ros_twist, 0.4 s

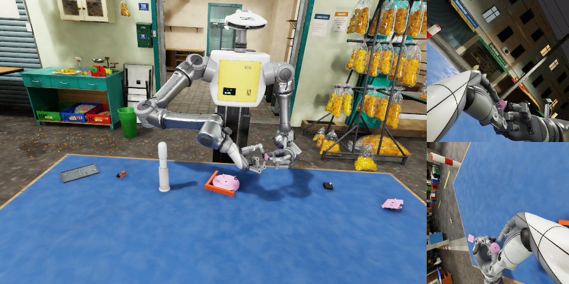R 591 84 197, -31 95 1, 53 18 -83, 15, tips 16 29 122, 18 73 124, 7 47 80, -11 43 71. L 591 92 193, 36 -93 6, -91 -36 -22, 7, tips 17 -34 122, 18 -67 124, 7 -48 69, -11 -46 62. Base. Camera 1386 -119 628, -90 0 -43, -2 100 5

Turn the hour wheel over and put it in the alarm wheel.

right_twist: {linear: {x: -0.004, y: 0.009, z: 0.001}, angular: {x: 0.00, y: 0.00, z: 0.00}}
right_gripper: {position: 0.015}
right_thumb: {thumb_x: 0.000, thumb_y: 0.000, thumb_z: 0.000}
right_index: {index_x: 0.000, index_y: 0.000, index_z: 0.000}
right_middle: {middle_x: 0.000, middle_y: 0.000, middle_z: 0.000}
right_ring: {ring_x: 0.000, ring_y: 0.000, ring_z: 0.000}
left_twist: {linear: {x: 0.000, y: 0.000, z: 0.000}, angular: {x: 0.00, y: 0.00, z: 0.00}}
left_gripper: {position: 0.000}
left_thumb: {thumb_x: 0.000, thumb_y: 0.000, thumb_z: 0.000}
left_index: {index_x: 0.000, index_y: 0.000, index_z: 0.000}
left_middle: {middle_x: 0.000, middle_y: 0.000, middle_z: 0.000}
left_ring: {ring_x: 0.000, ring_y: 0.000, ring_z: 0.000}
cmd_vel: {linear: {x: 0.000, y: 0.000}, angular: {z: 0.000}}
